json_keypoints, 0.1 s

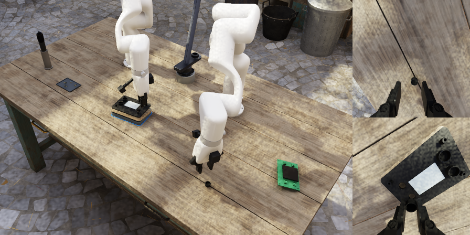R 361 27 854, 0 1 -100, -45 -89 0, 21. L 515 497 860, 0 -11 -99, -90 43 -4, 39. Camera 1283 988 1878, -59 -48 -65, -63 77 0
{"right": {"points": [361.3, 26.0, 974.2, 370.3, 45.0, 854.3, 351.9, 8.3, 854.2]}, "left": {"points": [515.8, 510.2, 979.4, 488.6, 510.4, 858.8, 542.1, 484.6, 861.3]}}

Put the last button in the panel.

{"right": {"points": [361.6, 24.7, 974.0, 368.0, 38.8, 854.1, 354.6, 12.1, 854.0]}, "left": {"points": [521.2, 520.5, 958.6, 495.2, 532.3, 838.3, 548.1, 505.3, 838.9]}}
